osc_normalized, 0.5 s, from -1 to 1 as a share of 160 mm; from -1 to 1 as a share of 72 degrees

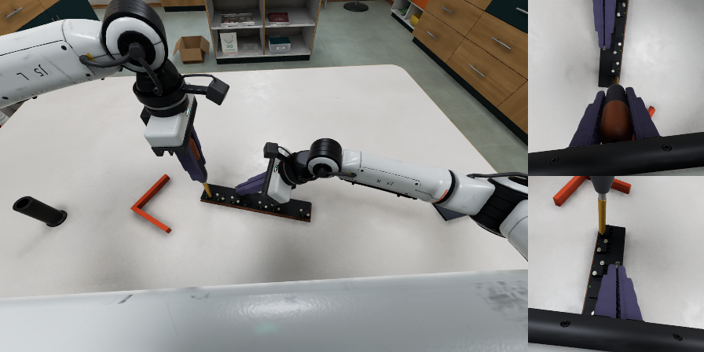R 424 43 37, 18 68 -71, 97 -26 -1, 2. L 413 131 162, 0 0 -100, -100 0 0, 32. Base. Camera 141 -4 523, 56 -3 -83, -5 -100 0

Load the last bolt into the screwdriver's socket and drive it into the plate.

[0.012, 0.035, -0.078, 0.000, 0.000, 0.000, 1.00, 0.000, 0.000, 0.000, 0.000, 0.000, 0.000, 0.65, 0.000, 0.000, 0.000]
